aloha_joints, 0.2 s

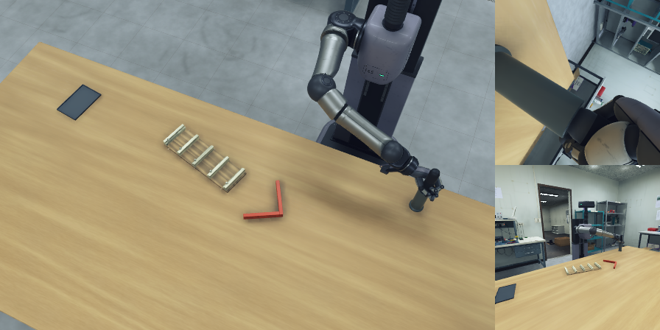R joints 92 -2 73 79 -56 -10 -106, 465 323 117, 64 61 -47, -72 69 -7, 0, tips 13 39 101, 20 41 105, 4 35 100, -9 33 67. Torso joints 683. Base. Camera 1410 157 1552, -47 -24 -85, -44 90 -1
[1.606, -0.043, 1.276, 1.375, -0.980, -0.167, -1.849, 0.00, 0.013, 0.039, 0.101, 0.020, 0.041, 0.105, 0.004, 0.035, 0.100, -0.009, 0.033, 0.067, 0.683, 0.000, 0.000, 0.000]

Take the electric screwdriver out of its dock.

[1.642, -0.046, 1.270, 1.383, -0.980, -0.175, -1.839, 0.00, 0.016, 0.061, 0.088, 0.014, 0.024, 0.095, 0.004, 0.030, 0.096, -0.009, 0.034, 0.055, 0.683, 0.000, 0.000, 0.000]
